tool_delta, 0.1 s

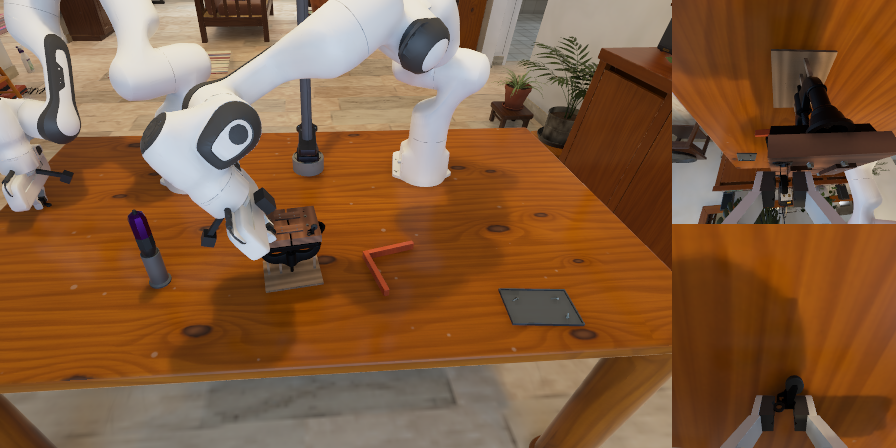R -814 649 892, 1 100 0, 25 0 -97, 15. L -128 502 598, 51 84 18, -25 -6 97, 14. Camera 669, 1 63 78, 100 -1 0

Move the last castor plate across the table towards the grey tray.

R498510485501502500497 L500500500500500500507
